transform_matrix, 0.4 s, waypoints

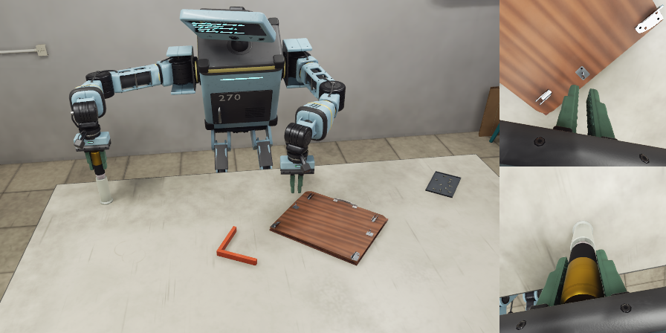R 522 -539 155, 0 0 -100, 0 -100 0, 35. L 659 147 90, 1 -1 -100, -8 -100 1, 12. Base. Camera 1973 -93 995, -85 5 -52, 8 100 -3
right matrix: 1.000 0.002 0.005 0.522 0.002 -1.000 0.000 -0.539 0.005 0.000 -1.000 0.155; gripper: 0.035
left matrix: 0.997 -0.080 0.007 0.659 -0.080 -0.997 -0.014 0.147 0.008 0.013 -1.000 0.090; gripper: 0.012
base: 0.000 0.000 0.000

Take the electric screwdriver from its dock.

right matrix: 1.000 0.001 0.004 0.521 0.001 -1.000 0.000 -0.538 0.004 0.000 -1.000 0.179; gripper: 0.025
